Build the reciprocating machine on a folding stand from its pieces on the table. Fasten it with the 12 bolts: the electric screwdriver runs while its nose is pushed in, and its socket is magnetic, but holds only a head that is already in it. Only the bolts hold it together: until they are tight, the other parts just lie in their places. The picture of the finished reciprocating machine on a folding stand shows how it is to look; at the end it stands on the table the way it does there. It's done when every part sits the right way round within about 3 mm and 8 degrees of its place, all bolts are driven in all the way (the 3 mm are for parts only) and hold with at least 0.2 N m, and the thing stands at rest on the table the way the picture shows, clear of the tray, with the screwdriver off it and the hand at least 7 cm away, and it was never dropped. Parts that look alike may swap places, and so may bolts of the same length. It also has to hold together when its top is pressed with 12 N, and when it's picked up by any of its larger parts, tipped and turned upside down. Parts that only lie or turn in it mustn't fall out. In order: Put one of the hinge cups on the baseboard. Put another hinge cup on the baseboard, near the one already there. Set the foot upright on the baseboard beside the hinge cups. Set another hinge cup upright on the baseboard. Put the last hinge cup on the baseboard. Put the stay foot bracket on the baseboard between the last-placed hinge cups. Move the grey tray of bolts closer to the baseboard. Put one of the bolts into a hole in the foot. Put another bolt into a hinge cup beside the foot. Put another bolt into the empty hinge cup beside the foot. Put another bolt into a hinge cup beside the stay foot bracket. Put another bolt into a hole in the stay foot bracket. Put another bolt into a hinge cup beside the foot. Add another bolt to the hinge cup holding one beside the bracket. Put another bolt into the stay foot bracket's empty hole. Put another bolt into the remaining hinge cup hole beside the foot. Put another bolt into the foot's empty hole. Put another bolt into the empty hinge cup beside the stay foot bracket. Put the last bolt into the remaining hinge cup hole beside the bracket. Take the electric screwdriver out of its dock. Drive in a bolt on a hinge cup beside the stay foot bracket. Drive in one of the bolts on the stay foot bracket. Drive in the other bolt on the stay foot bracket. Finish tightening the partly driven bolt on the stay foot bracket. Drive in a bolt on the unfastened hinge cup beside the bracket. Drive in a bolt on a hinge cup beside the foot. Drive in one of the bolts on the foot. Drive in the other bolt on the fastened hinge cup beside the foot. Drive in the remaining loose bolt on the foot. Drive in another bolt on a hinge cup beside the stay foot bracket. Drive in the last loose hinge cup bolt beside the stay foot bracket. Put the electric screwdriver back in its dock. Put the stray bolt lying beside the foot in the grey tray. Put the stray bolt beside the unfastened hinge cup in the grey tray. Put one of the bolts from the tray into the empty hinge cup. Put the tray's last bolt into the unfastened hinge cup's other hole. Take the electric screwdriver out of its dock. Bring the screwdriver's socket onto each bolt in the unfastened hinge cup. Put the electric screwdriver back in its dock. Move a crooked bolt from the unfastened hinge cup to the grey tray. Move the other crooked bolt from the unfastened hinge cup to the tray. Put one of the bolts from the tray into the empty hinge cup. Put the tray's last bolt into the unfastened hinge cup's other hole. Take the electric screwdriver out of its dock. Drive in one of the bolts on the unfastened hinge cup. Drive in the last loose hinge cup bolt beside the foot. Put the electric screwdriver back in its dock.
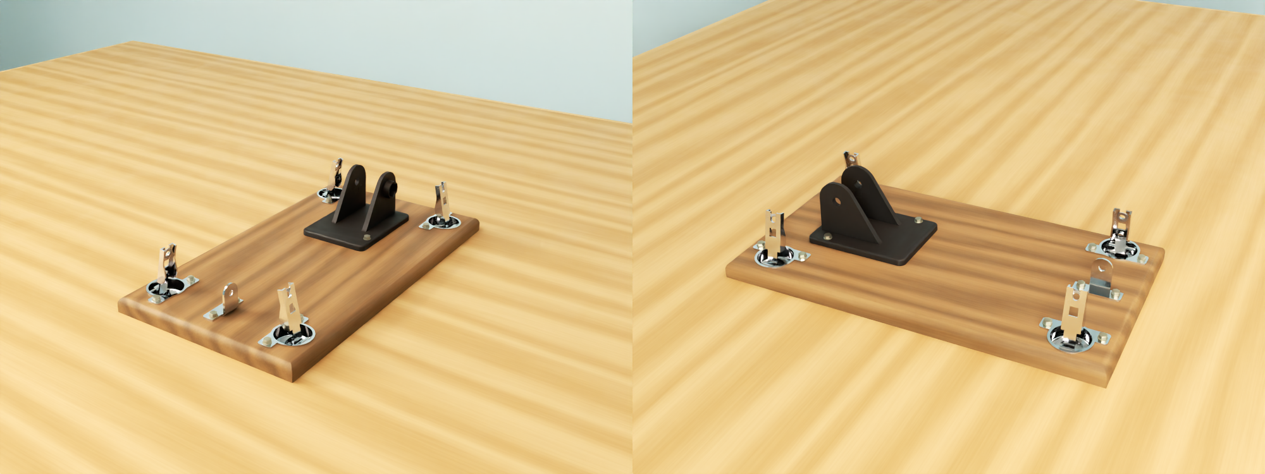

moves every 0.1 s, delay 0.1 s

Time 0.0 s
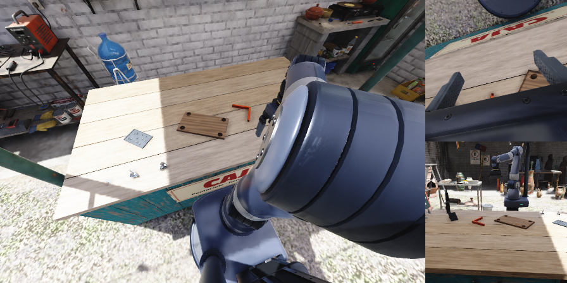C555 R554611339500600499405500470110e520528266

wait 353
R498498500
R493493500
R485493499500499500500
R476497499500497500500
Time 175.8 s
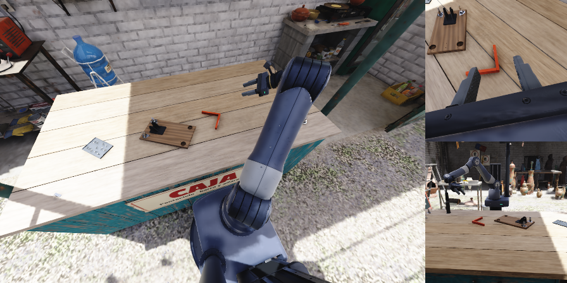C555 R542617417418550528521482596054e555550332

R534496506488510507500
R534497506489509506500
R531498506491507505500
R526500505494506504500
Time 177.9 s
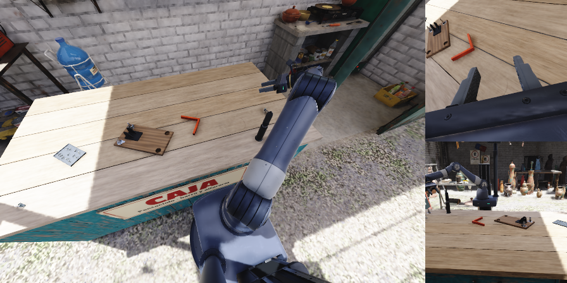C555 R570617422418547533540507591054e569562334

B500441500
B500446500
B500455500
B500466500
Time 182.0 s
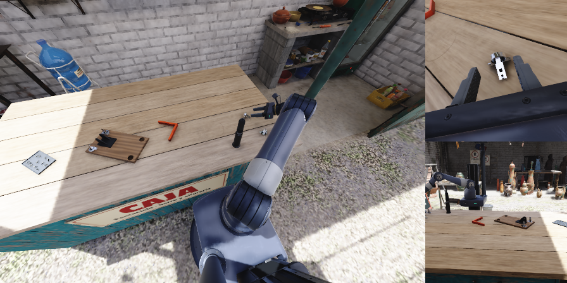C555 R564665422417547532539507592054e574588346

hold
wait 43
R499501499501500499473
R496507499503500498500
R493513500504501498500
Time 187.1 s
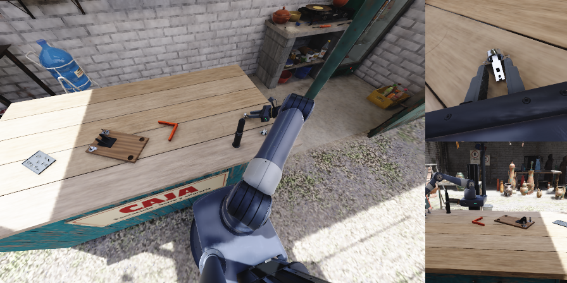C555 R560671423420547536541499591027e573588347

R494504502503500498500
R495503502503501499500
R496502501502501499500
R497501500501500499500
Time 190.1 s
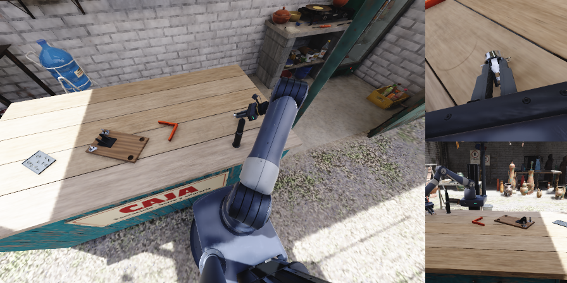C555 R535664414420556519525503597013e560573347

R458493479493486490500
R460494480494486489500
R463494481495486489500
R463494481496486489500
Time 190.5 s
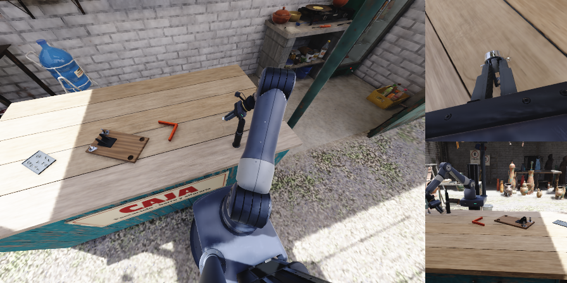C555 R517662405428570496505510599013e546564346

R464495482497486489500
R464496482498486489500
R465497482499486489500
R465497482499486488500
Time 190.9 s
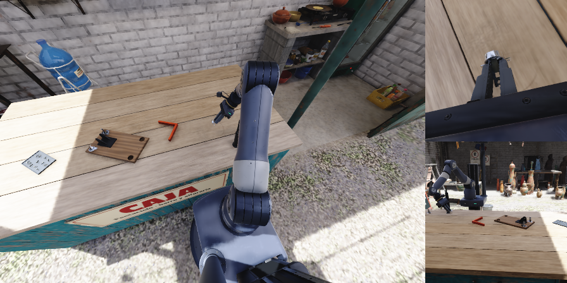C555 R501660398444580480486515598013e532559345

R466497483500486488500
R466497483501486488500
R466497483502486488500
R466497484503486489500
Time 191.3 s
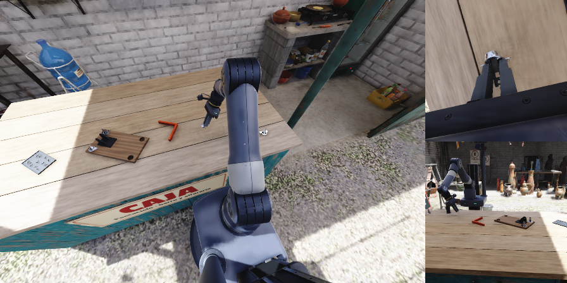C555 R486660390465589470469519593013e518555342

R466497484504486489500
R467498484504486489500
R468498484505486489500
R468498484506487490500
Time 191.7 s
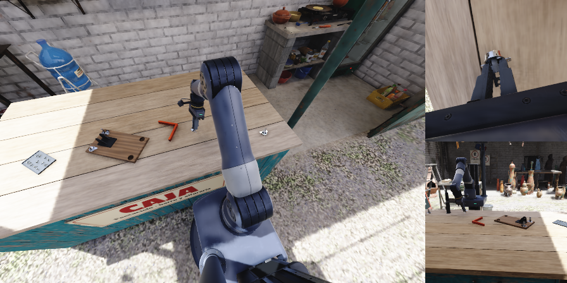C555 R471659383488595471453520586013e504553337

R467498484507487490500
R468498484507486490500
R468498484507486491500
R466498483508487492500
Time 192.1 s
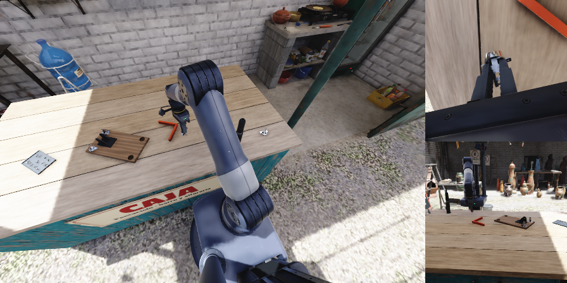C555 R457658376508598480439520577013e492552330

R466498482509487492500
R466499482510487492500
R466500482511487493500
R465500483511487494500
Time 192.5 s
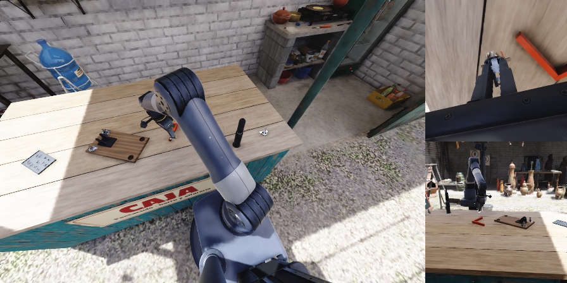C555 R441658369523597497427519566013e480553322

R465500484511487495500
R463500483512487495500
R463500482513487496500
R462501482513487497500
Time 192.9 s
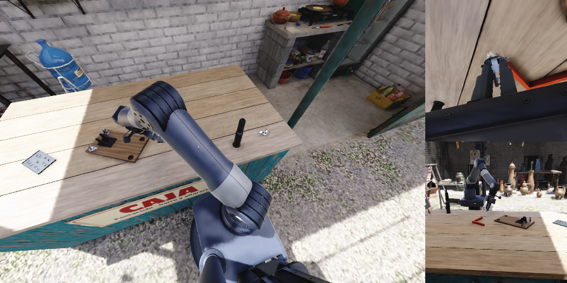C555 R425659362529594520417515553013e469556312

R461501482513487498500
R460501482513488498500
R459502480514488499500
R458504480513488501500
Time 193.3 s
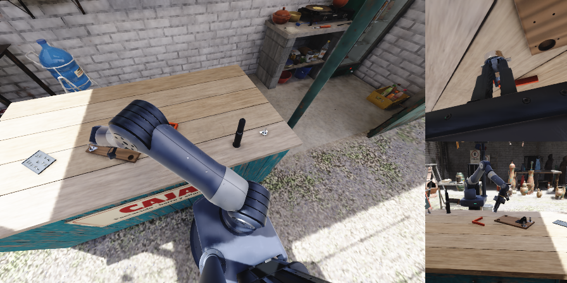C555 R407659354527586543408509539013e459561303

R460505481512489502500
R465507484510491502500
R471507486507493502500
R480508490504496502500
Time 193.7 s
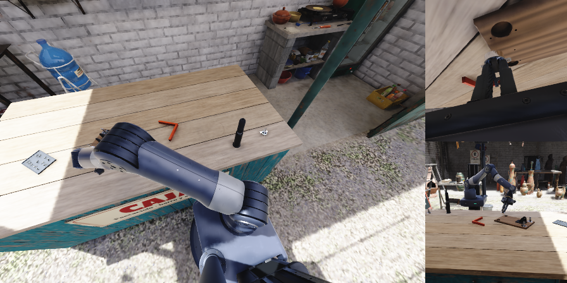C555 R391662346517578560403502526013e450569294

R487508493502498501500
R494506497
R499502499500499500500
hold
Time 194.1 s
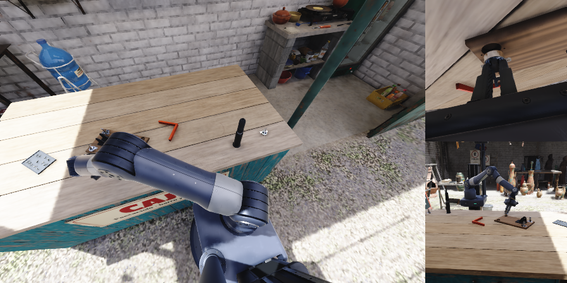C555 R386666344515576563403500523013e447574291

hold
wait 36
R501501500499500501500
R501503500497500501500
R501504500497500501500
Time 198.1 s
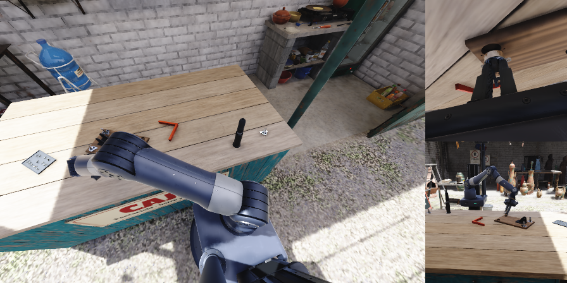C555 R386666344514577562403500522013e447574291

R501504500
R501503500499500500500
R501502500
R501501500
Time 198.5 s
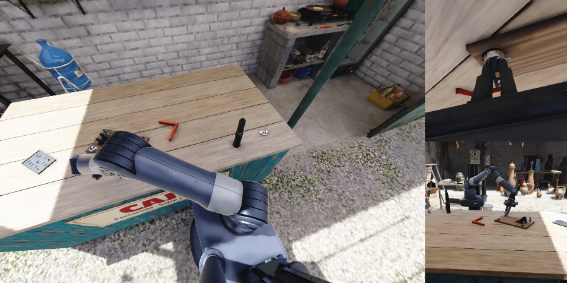C555 R386668344514579560403500522013e447575292

R501501500
R501501500501500500500
R501501500
R501502500502500500500
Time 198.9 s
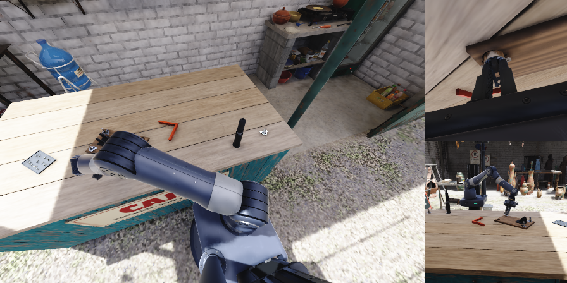C555 R386669344514579560403500523013e447575292

R501502500502500500500
R501503500502500499500
hold
R500503501501500500500
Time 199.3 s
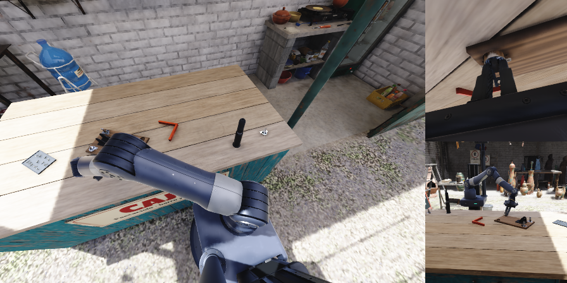C555 R386669344515577562403500523013e446576291

R500501500
R500501500
R500501501501499501500
R500502501
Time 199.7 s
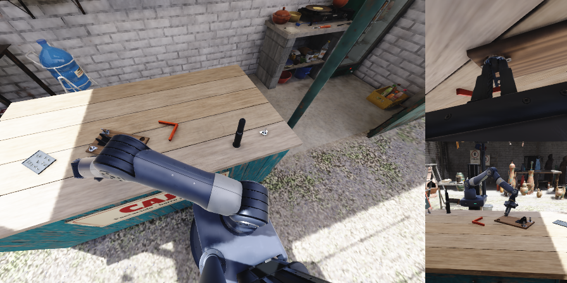C555 R386670344515576563403500523013e445577291

R500501501501500500500
R500501500
R500502500
hold
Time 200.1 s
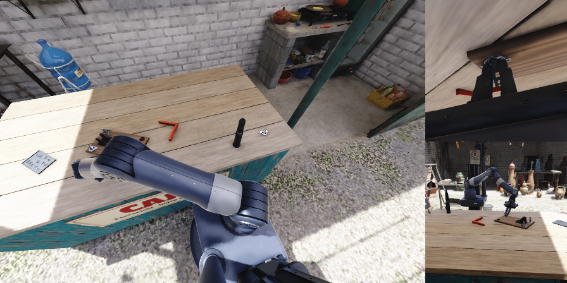C555 R386671344515576564403500523013e445578291

R501499500
hold
hold
hold
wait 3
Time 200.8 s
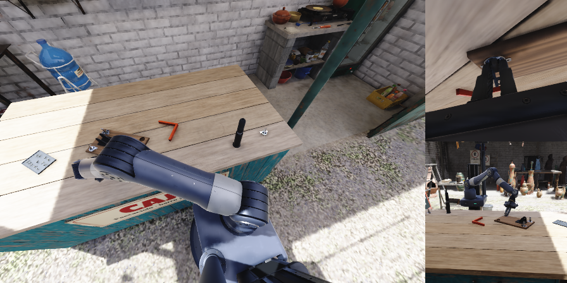C555 R386671344515576564403500523013e445577291

R500500501
hold
R500501500
R500502500
R500503500
R500504500
R500505500501499500500
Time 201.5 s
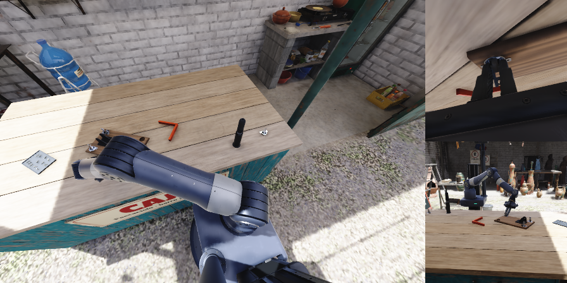C555 R386671344515575564403500523013e445578291

R500506500
R500507500
R500509500
R500509500499500501500
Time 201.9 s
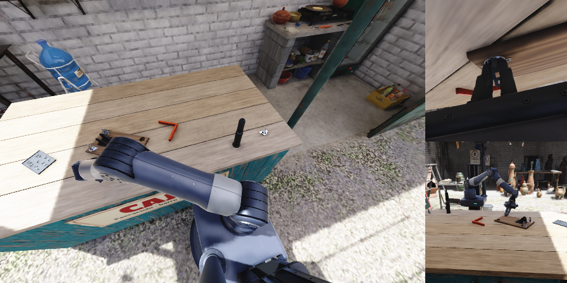C555 R387667345516574565403500524013e446575291

hold
R500509500
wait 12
R500505500499500500500
R500502500500500500514
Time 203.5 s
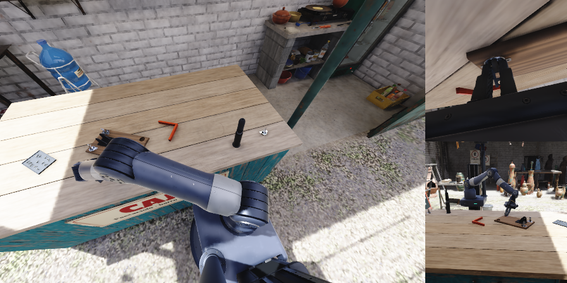C555 R387667345516573566403500524013e445575291

R500501499500500500510
R500500500
hold
hold
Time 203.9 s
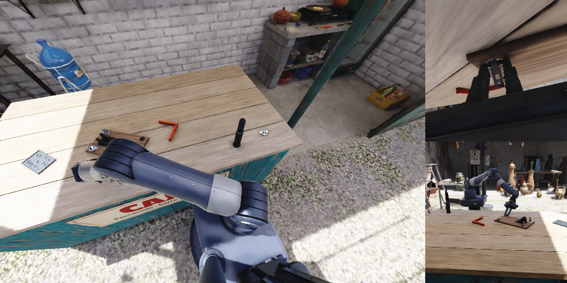C555 R386671344516573567403500523023e444579290

R501498499
R501497498
R500495497
R500493497
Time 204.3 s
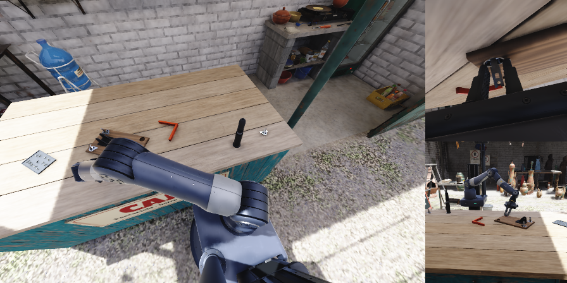C555 R386671343516573566403500523023e445579290

R500490495
R500489494
R500487493
R499484493
